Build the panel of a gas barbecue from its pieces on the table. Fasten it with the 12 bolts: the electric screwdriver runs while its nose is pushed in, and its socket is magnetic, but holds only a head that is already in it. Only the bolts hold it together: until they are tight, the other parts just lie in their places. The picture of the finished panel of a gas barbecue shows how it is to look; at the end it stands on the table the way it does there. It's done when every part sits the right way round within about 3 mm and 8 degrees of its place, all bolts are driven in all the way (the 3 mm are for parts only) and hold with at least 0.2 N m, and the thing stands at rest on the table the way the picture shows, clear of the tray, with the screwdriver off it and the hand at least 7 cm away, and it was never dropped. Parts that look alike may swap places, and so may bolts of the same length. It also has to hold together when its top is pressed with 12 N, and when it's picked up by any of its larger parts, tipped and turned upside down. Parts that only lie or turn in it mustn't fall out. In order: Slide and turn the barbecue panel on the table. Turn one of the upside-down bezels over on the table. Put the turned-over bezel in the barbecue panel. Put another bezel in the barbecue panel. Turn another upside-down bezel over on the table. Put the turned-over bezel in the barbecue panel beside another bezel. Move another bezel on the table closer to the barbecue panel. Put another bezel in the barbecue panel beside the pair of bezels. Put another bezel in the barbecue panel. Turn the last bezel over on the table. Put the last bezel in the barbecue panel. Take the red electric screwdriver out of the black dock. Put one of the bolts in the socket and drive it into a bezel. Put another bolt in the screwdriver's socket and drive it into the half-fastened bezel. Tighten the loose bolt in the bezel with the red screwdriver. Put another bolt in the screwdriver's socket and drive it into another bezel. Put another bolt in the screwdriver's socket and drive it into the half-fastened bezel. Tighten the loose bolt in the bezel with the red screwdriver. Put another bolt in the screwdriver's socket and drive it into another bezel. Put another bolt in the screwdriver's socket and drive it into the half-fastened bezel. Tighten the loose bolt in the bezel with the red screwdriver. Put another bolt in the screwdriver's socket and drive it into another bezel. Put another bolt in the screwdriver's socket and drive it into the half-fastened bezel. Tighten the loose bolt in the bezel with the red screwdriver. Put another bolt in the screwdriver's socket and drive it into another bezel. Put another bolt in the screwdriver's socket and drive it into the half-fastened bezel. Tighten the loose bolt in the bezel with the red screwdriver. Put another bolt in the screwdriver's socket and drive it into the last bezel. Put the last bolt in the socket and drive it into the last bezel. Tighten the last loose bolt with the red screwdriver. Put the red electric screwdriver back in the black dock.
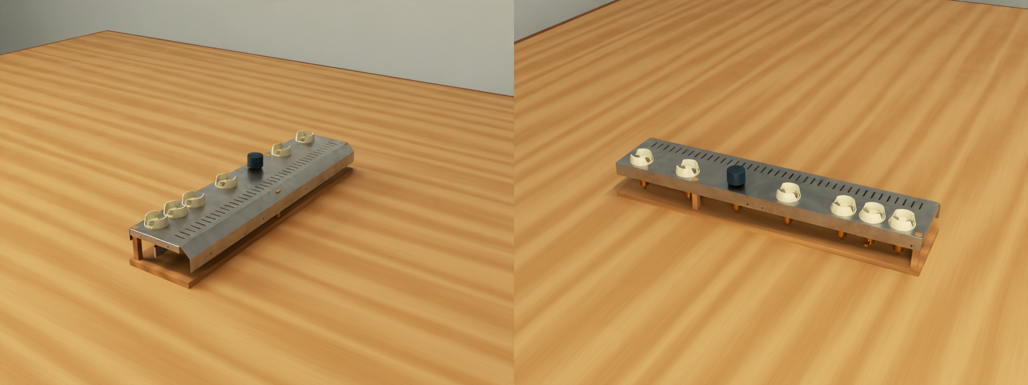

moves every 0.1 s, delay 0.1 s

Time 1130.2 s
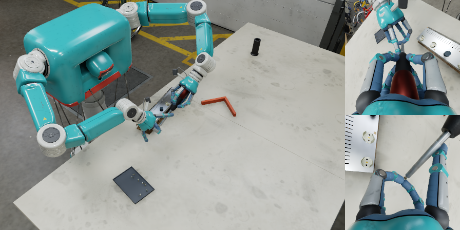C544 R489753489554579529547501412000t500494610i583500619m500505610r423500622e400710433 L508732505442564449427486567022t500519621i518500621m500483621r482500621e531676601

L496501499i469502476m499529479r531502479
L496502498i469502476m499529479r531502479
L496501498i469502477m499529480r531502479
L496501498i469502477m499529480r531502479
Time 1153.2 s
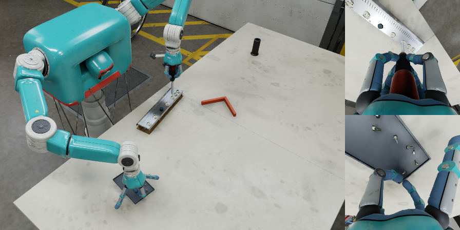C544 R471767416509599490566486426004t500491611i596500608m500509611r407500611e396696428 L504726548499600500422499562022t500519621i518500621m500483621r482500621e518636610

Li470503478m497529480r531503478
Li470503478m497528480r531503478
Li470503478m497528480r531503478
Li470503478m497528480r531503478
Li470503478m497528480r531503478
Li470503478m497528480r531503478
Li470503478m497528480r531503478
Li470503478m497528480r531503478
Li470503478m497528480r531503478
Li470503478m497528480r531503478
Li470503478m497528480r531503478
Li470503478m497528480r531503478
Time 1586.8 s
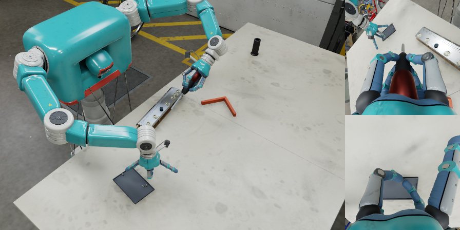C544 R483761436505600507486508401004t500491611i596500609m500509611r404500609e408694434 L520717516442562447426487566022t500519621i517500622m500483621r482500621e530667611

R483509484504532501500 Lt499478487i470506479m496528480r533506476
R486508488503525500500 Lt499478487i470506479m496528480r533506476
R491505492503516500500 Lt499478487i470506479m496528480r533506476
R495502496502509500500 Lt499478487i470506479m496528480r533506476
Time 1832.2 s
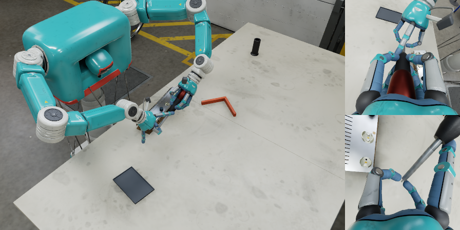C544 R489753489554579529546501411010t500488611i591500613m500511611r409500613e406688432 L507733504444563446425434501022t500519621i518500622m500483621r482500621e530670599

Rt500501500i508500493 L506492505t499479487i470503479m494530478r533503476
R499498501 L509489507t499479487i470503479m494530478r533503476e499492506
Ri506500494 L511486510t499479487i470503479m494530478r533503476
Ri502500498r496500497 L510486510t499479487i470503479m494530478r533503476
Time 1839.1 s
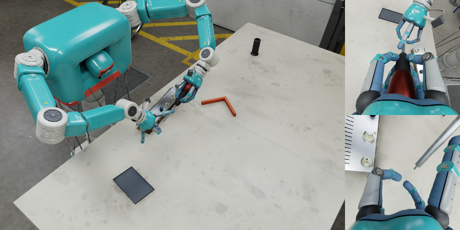C544 R488753489554579529546500411010t500488611i597500608m500512611r407500611e405689431 L513727509444563446425434501022t500519621i518500622m500483622r482500621e530667604

R482489490499500503500 L498488506501503493500t499479488i470503479m494530478r533502476
R475486485498501506500 L491487504501506488500t499479488i470503479m494530479r533502476
R469485482497503508500 L483487501502510484500t499479488i470503479m494530479r533502476
R465485481497503509500 L477489499503512481500t499479488i470503479m494530478r533502476
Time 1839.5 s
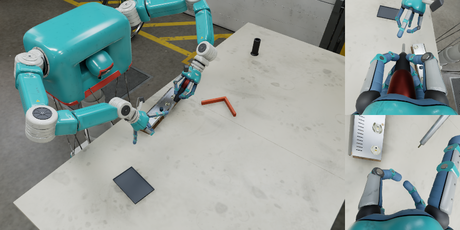C544 R480748483549583526545501411010t500488611i597500608m500512611r407500611e400684428 L511724511449570451417444506022t500519621i518500622m500483622r482500621e529661605

R462486481497503511500 L474491497504514480500t499479487i470503479m494530478r533502476
R460486481496503512500 L472493495504515479500t499479488i470503479m494530479r533502476
R459486480496504512500e474476495 L471496495505516480500t499479488i470503479m494530479r533502476e480467469
R459488479496504512500 L471498496506516481500t499479487i470503479m494530478r533502475
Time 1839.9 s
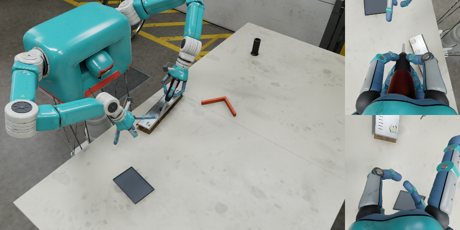C544 R463743474536591519540503408010t500488611i597500608m500512611r407500611e388674424 L500721509464586465407471523022t500519621i518500622m500483622r482500621e524648596

R459490479495504512500 L471499495507517481500t499479487i470503479m494530478r533502475
R459492479495504512500 L470501494508517482500t499479488i470503479m494530479r533502476
R459492477495503512500 L470503494509517483500t499479488i470503479m494530479r533502476
R458493477495504511500 L472504494509516485500t499479487i470503479m494530478r534502475
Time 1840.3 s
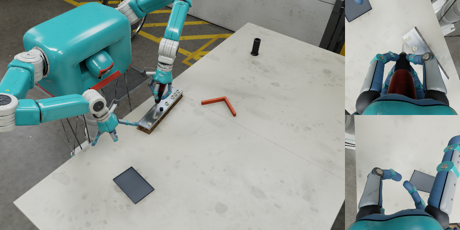C544 R445739464521597511534503406010t500488611i597500608m500512611r407500611e376666423 L488723507483597482411492544022t500519621i518500622m500483622r482500621e513636580

R458495478495504511500e471488502 L475504495508515488500t499479487i470503479m494530478r534502475
R462497481495504511500 L481502497506511492500t499479487i470503479m494530478r533502475
R469497485496503509500 L488501499504507495500t499479487i470503479m494530478r533502476e484496484
R477498489497502507500 L494500500502503497500t499479488i470503479m494530479r533502476
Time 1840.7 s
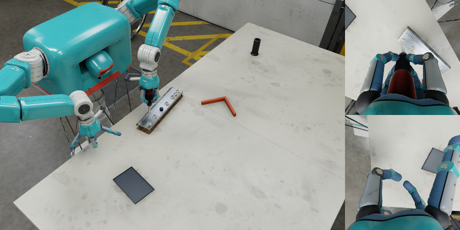C544 R427738454505600503528501404010t500488611i597500608m500512611r407500611e364662423 L479725505497600495421500561022t500519621i518500622m500483621r482500621e501633566

R484499493498501505500 L497498500501501499500t499479488i470503479m494530479r534502476
R492499497499501502500 Lt499479487i470503479m494530478r534502475
Lt499479487i470503479m494530478r533502475
Lt499479487i470503479m494530478r533502476
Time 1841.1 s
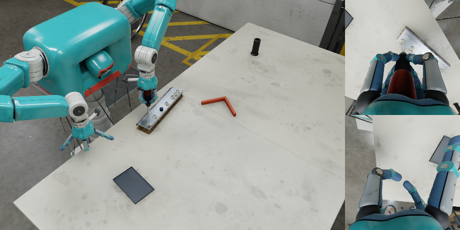C544 R422738452500600501526501403010t500488611i597500608m500512611r407500611e359661424 L478726505499600497422501562022t500519621i518500622m500483621r482500621e499632564

Lt499479487i470503479m494530478r533502476
Lt499479488i470503479m494530479r533502476
Lt499479488i470503479m494530479r533502476
Lt499479488i470503479m494530479r533502476
Lt499479488i470503479m494530479r533502476
Lt499479488i470503479m494530479r533502476
Lt499479488i470503479m494530479r533502476
R499498500 Lt499479488i470503479m494530479r533502476
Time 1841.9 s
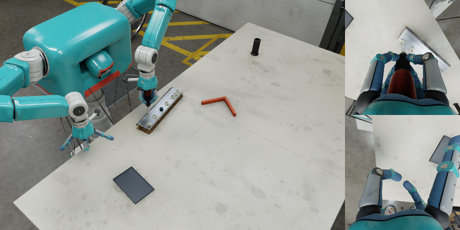C544 R422738452500600501526501403010t500488611i597500608m500512611r407500611e359661424 L478726505498600497422501562022t500519621i518500622m500483622r482500621e499632564

Lt499479488i470503479m494530479r533502476
Lt499479488i470503479m494530479r533502476
Lt499479488i470503479m494530479r533502476
Lt499479488i470503479m494530479r533502476
Lt499479488i470503479m494530479r533502476
Lt499479488i470503479m494530479r533502476
Lt499479488i470503479m494530479r533502476
Lt499479488i470503479m494530479r533502476
Lt499479487i470503478m494530478r533502475
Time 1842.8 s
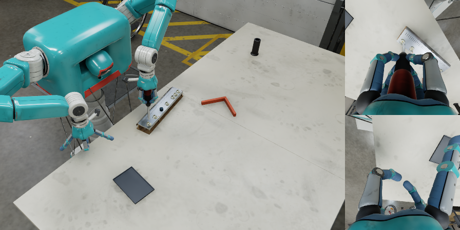C544 R422738451500600501526501403010t500488611i597500608m500512611r407500611e359661424 L478726505498600497422501562022t500519621i518500622m500483622r482500621e499632564

Lt499479487i470503478m494530478r533502475
Lt499479488i470503479m494530479r533502476
Lt499479488i470503479m494530479r533502476
Lt499479488i470503479m494530479r533502476
Lt499479487i470503478m494530478r533502475
Lt499479487i470503478m494530478r533502475
Lt499479488i470503479m494530479r533502476
Lt499479488i470503479m494530479r533502476
Lt499479488i470503479m494530479r533502476
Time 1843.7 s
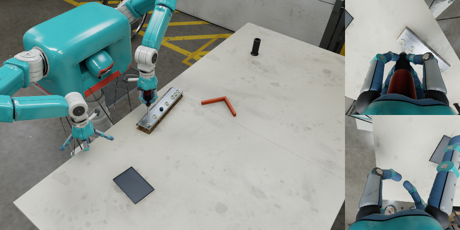C544 R422738451500600501526501403010t500488611i597500608m500512611r407500611e359661424 L478726505498600497422501562022t500519621i518500622m500483622r482500621e499632564

Lt499479487i470503478m494530478r533502475
Lt499479487i470503478m494530478r533502475
Lt499479488i470503479m494530479r533502476
Lt499479488i470503479m494530479r533502476
Lt499479488i470503479m494530479r533502476
Lt499479487i470503478m494530478r533502475
Lt499479487i470503478m494530478r533502475
Lt499479488i470503479m494530479r533502476
Lt499479488i470503479m494530479r533502476
Lt499479488i470503479m494530479r533502476
Lt499479487i470503478m494530478r533502475
Lt499479487i470503478m494530478r533502475
Lt499479488i470503479m494530479r533502476
Lt499479488i470503479m494530479r533502476
Lt499479488i470503479m494530479r533502476
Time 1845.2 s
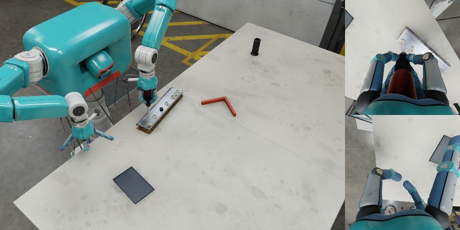C544 R422738451500600501526501403010t500488611i597500608m500512611r407500611e359661424 L478726505498600497422501562022t500519621i518500622m500483622r482500621e499632564

Lt499479487i470503478m494530478r533502475
Lt499479487i470503478m494530478r533502475
Lt499479488i470503479m494530479r533503476
Lt499479488i470503479m494530479r533503476
Lt499479488i470503479m494530479r533503476
Lt499479487i470503478m494530478r533503475
Lt499479487i470503478m494530478r533503475
Lt499479488i470503479m494530479r533503476
Lt499479488i470503479m494530479r533503476
Lt499479488i470503479m494530479r533503476
Lt499479487i470503478m494530478r533503475
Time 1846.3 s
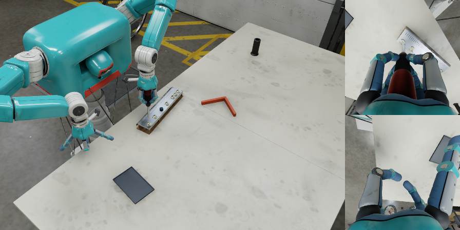C544 R422738451500600501526501403010t500488611i597500608m500512611r407500611e359661424 L478726505498600497422501562022t500519621i518500622m500483622r482500621e499632564

Lt499479487i470503478m494530478r533503475
Lt499479488i470503479m494530479r533503476
Lt499479487i470503479m494530479r533503476
Lt499479488i470503479m494530479r533503476
Lt499479487i470503478m494530478r533503475
Lt499479487i470503478m494530478r533503475
Lt499479488i470503479m494530479r533503476
Lt499479487i470503479m494530479r533503476
Lt499479488i470503479m494530479r533503476
Lt499479487i470503478m494530478r533503475
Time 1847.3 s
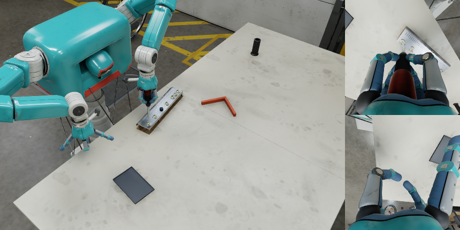C544 R422738451500600501526501403010t500488611i597500608m500512611r407500611e359661424 L478726505498600497422501562022t500519621i518500622m500483622r482500621e499632564

L500499501t499479487i470503478m495530478r533503475
L500502501t499479488i470503479m495530479r533503476
L499503501t499479487i470503479m495530479r533503476
L499503501499500499500t499479487i470503478m495530478r533503475
L500503501t499479487i470503478m495530478r533503475
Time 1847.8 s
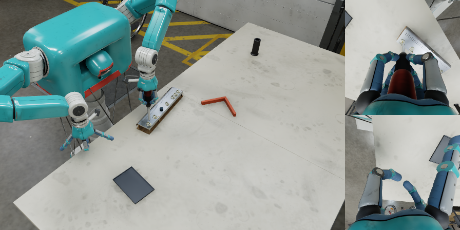C544 R422738451500600501526501403010t500488611i597500608m500512611r407500611e359661424 L478727505498600497422501562022t500519621i518500622m500483622r482500621e499633564

L500503500t499479488i470503479m495530479r533503476
L500503500t499479488i470503479m495530479r533503476
L500502501t499479487i470503478m495530478r533503475
Lt499479487i470503478m495530478r533503475
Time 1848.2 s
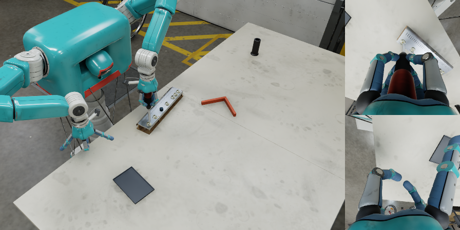C544 R422738451500600501526501403010t500488611i597500608m500512611r407500611e359661424 L478730505499600496422502562022t500519621i518500622m500483622r482500621e499634563

L499498501t499479488i470503479m495530479r533503476
Lt499479487i470503478m495530479r533503476
Lt499479487i470503478m495530478r533503475
Lt499479487i470503478m495530478r533503475
Lt499479488i470503479m495530479r533503476
Lt499479487i470503478m495530479r533503476
Lt499479487i470503478m495530478r533503475
Lt499479487i470503478m495530478r533503475
Lt499479488i470503479m495530479r533503476
Lt499479487i470503478m495530479r533503476
Lt499479487i470503478m495530478r533503475
Lt499479487i470503478m495530478r533503475
Lt499479487i470503478m495530479r533503476
Lt499479487i470503478m495530479r533503476
Lt499479487i470503478m495530479r533503476
Lt499479487i470503478m495530478r533503475
Lt499479487i470503478m495530478r533503475
Lt499479487i470503478m495530479r533503476
Lt499479487i470503478m495530479r533503476
Lt499479487i470503478m495530479r533503476
Lt499479487i470503478m495530478r533503475
Lt499479487i470503478m495530478r533503475
Lt499479487i470503478m495530479r533503476
Lt499479487i470503478m495530479r533503476
Lt499479487i470503478m495530479r533503476
Lt499479487i470503478m495530478r533503475
Lt499479487i470503478m495530478r533503475
Lt499479487i470503478m495530479r533503476
Lt499479487i470503478m495530479r533503476
Lt499479487i470503478m495530479r533503476
Lt499479487i470503478m495530479r533503476
Lt499479487i470503478m495530479r533503476
Lt499479487i470503478m495530479r533503476
Lt499479487i470503478m495530479r533503476
Lt499479487i470503478m495530479r533503476
Lt499479487i470503478m495530479r533503476
Lt499479487i470503478m495530479r533503476
Lt499479487i470503478m495530479r533503476
Lt499479487i470503478m495530479r533503476
Lt499479487i470503478m495530479r533503476
Lt499479487i470503478m495530479r533503476
Lt499479487i470503478m495530479r533503476
Lt499479487i470503478m495530479r533503476
Lt499479487i470503478m495530479r533503476
Lt499479487i470503478m495530479r533503476
Lt499479487i469503478m495530479r533503476
Lt499479487i469503478m495530479r533503476
L500498501t499479487i470503478m495530479r533503476
L500499501t499479487i470503478m495530479r533503476
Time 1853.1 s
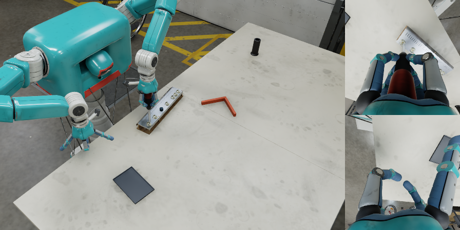C544 R422738451500600501526501403010t500488611i597500608m500512611r407500611e359661424 L478730505499600496422502562022t500519621i518500622m500483622r482500621e499634562

L500500501t499479487i469503478m495530479r533503476
L499501501t499479487i469503478m495530479r533503476
Lt499479487i469503478m495530479r533503476
L499500501t499479487i470503478m495530479r533503476
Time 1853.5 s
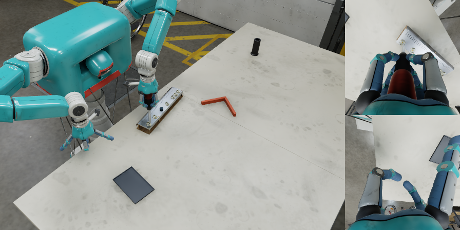C544 R422738451500600501526501403010t500488611i597500608m500512611r407500611e359661424 L478731505499600496422502562022t500519621i518500622m500483621r482500621e499635562

L500501500t499479487i469503478m495530479r533503476
L499502501t499479487i469503478m495530479r533503476
L499500500t499479487i469503478m495530479r533503476
Lt499479487i470503478m495530479r533503476
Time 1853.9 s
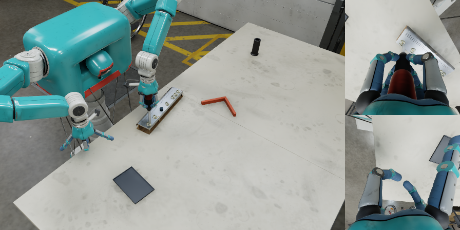C544 R422738451500600501526501403010t500488611i597500608m500512611r407500611e359661424 L478732506499600496422502562022t500519621i518500622m500483621r482500621e499635562

Lt499479487i470503478m495530479r533503476
Lt499479487i469503478m495530479r533503476
Lt499479487i470503478m495530478r533503476
Lt499479487i470503478m495530478r533503476
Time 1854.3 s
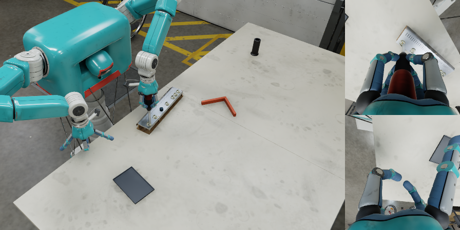C544 R422738451500600501526501403010t500488611i597500608m500512611r407500611e359661424 L478732505499600496422502562022t500519621i518500622m500483621r482500621e499635562

Lt499479487i470503478m495530479r533503476
Lt499479487i470503478m495530479r533503476
Lt499479487i470503478m495530479r533503476
Lt499479487i470503478m495530478r533503476
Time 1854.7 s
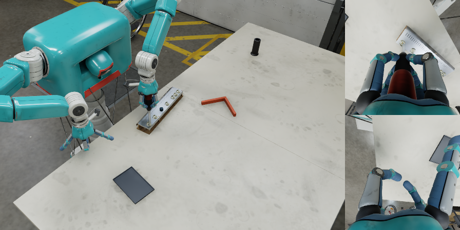C544 R422738451500600501526501403010t500488611i597500608m500512611r407500611e359661424 L478732505499600496422502562022t500519621i518500622m500483621r482500621e499635562

Lt499479487i470503478m495530478r533503476
Lt499479487i470503478m495530479r533503476
Lt499479487i470503478m495530479r533503476
Lt499479487i470503478m495530478r533503476
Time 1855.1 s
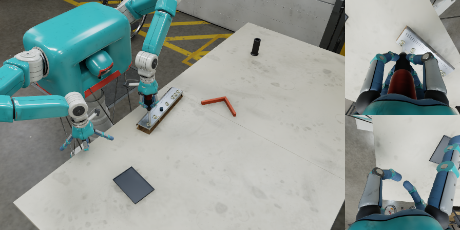C544 R422738451500600501526501403010t500488611i597500608m500512611r407500611e359661424 L478732505499600496422502562022t500519621i518500622m500483621r482500621e499635562

Lt499479487i470503478m495530478r533503476
Lt499479487i470503478m495530478r533503476
Lt499479487i470503478m495530478r533503476
Lt499479487i470503478m495530478r533503476
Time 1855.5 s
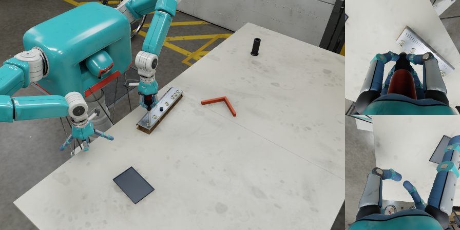C544 R422738451500600501526501403010t500488611i597500608m500512611r407500611e359661424 L478732505499600496422502562022t500519621i518500622m500483621r482500621e499635562

Lt499479487i470503478m495530478r533503476
Lt499479487i470503478m495530478r533503476
Lt499479487i470503478m495530478r533503476
Lt499479487i470503478m495530478r533503476
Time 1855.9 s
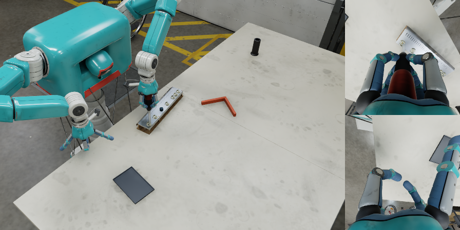C544 R422738451500600501526500403010t500488611i597500608m500512611r407500611e359661424 L478732505499600496422502562022t500519621i518500622m500483621r482500621e499635562

Lt499479487i470503478m495530478r533503476
Lt499479487i470503478m495530478r533503476
Lt499479487i470503478m495530478r533503476
Lt499479487i470503478m495530478r533503476
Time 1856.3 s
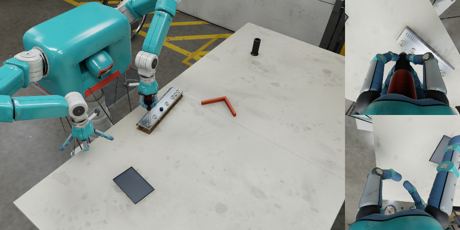C544 R422738451500600501526500403010t500488611i597500608m500512611r407500611e359661424 L478732505499600496422502562022t500519621i518500622m500483621r482500621e499635562

Lt499479487i470503478m495530478r533503476
Lt499479487i470503478m495530478r533503476
Lt499479487i470503478m495530478r533503476
Lt499479487i470503478m495530478r533503476
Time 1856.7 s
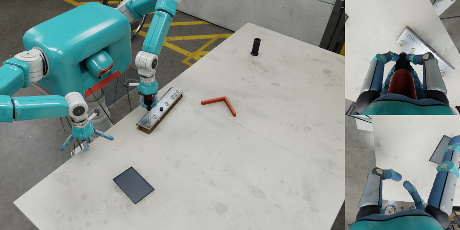C544 R422738451500600501526501403010t500488611i597500608m500512611r407500611e359661424 L478732505499600496422502562022t500519621i518500622m500483621r482500621e499635562

Lt499479487i470503478m495530478r533503476
Lt499479487i470503478m495530478r533503476
Lt499479487i470503478m495530478r533503476
Lt499479487i470503478m495530478r533503476
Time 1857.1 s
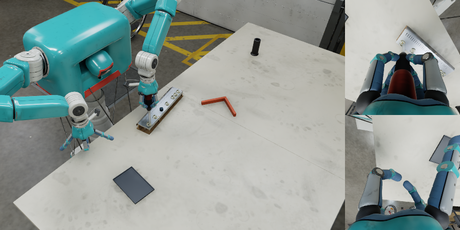C544 R422738451500600501526501403010t500488611i597500608m500512611r407500611e359661424 L478732505499600496422502562022t500519621i518500622m500483621r482500621e499635562

Lt499479487i470503478m495530478r533503476
Lt499479487i470503478m495530478r533503476
Lt499479487i470503478m495530478r533503476
Lt499479487i470503478m495530478r533503476
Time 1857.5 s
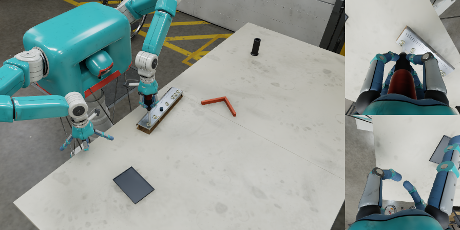C544 R422738451500600501526501403010t500488611i597500608m500512611r407500611e359661424 L478732505499600496422502562022t500519621i518500622m500483621r482500621e499635562

Lt499479487i470503478m495530478r533503476
Lt499479487i470503479m495530479r533503476
Lt499479487i470503479m495530479r533503476
Lt499479487i470503478m495530478r533503476
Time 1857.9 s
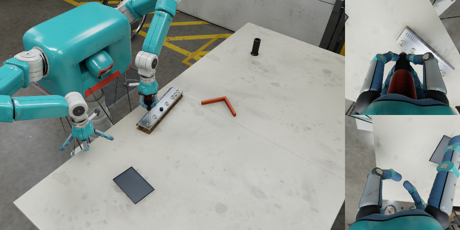C544 R422738451500600501526500403010t500488611i597500608m500512611r407500611e359661424 L478732505499600496422502562022t500519621i518500622m500483621r482500621e499635562

Lt499479487i470503478m495530478r533503476
Lt499479487i470503478m495530478r533503476
Lt499479487i470503479m495530479r533503476
Lt499479487i470503479m495530479r533503476
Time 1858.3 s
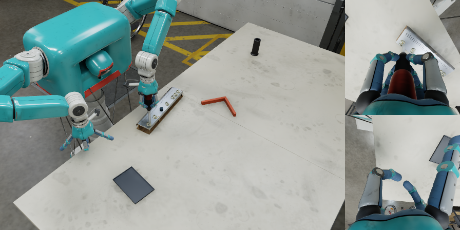C544 R422738451500600501526501403010t500488611i597500608m500512611r407500611e359661424 L478732505499600496422502562022t500519621i518500622m500483621r482500621e499635562

L498499500t499479487i470503479m495530479r533503476
L497498500t499479487i470503478m495530478r533503476
Lt499479487i470503478m495530478r533503476
L498498500t499479487i470503478m495530479r533503476
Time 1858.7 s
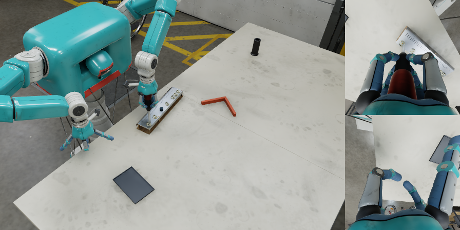C544 R422738451500600501526501403010t500488611i597500608m500512611r407500611e359661424 L478732505499600496422502562022t500519621i518500622m500483621r482500621e499635561

Lt499479487i470503478m495530478r533503476
L499497501t499479487i470503478m495530478r533503476
L501498501t499479487i470503478m495530478r533503476
Lt499479488i470503479m495530479r533503476
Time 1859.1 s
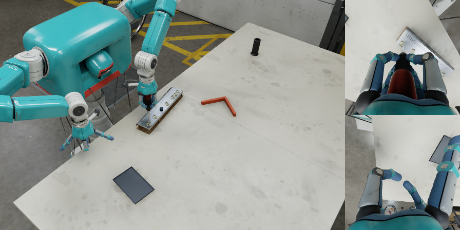C544 R422738451500600501526501403010t500488611i597500608m500512611r407500611e359661424 L478732505499600496422502562022t500519621i518500622m500483621r482500621e499635561

Lt499479488i469503479m495530479r533503476
Lt499479487i469503478m495530479r533503475
Lt499479487i469503479m495530479r533503476
Lt499479487i469503478m495530479r533503476
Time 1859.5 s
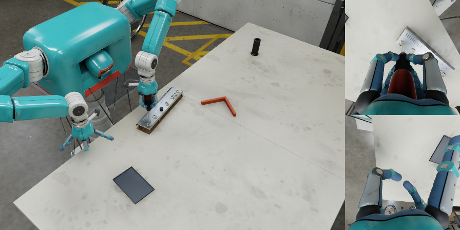C544 R422738451500600501526501403010t500488611i597500608m500512611r407500611e359661424 L478732505499600496422502562022t500519621i518500622m500483621r482500621e499635562

Lt499479488i469503479m495530479r533503476
Lt499479487i469503478m495530479r533503475
Lt499479487i469503478m495530479r533503475
Lt499479487i469503478m495530479r533503476
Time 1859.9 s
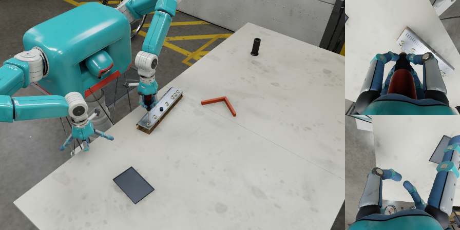C544 R422738451500600501526501403010t500488611i597500608m500512611r407500611e359661424 L478732505499600496422502562022t500519621i518500622m500483621r482500621e499635562

Lt499479487i469503478m495530479r533503476
Lt499479487i469503478m495530479r533503476
Lt499479487i469503479m495530479r533503476
Lt499479487i469503479m495530479r533503476
